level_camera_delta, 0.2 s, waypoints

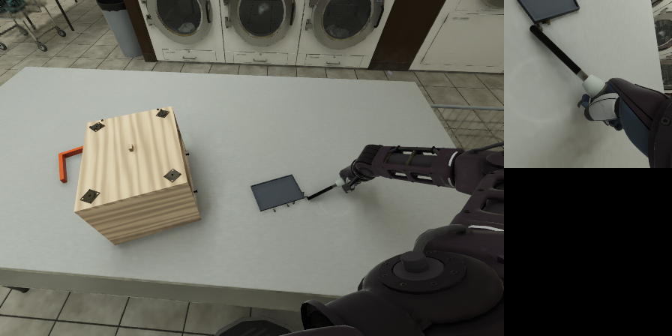R 314 635 412, 37 90 -23, -30 35 89, 0, tips 29 53 86, 16 30 59, 5 29 59, -7 25 55, -18 25 54. Base. Head -26 51. Camera 648, 0 78 62, 100 0 0

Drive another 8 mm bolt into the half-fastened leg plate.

R499499501500500500500t499502499i500509487m499509491r498510490l501509486 B500500500 E501500
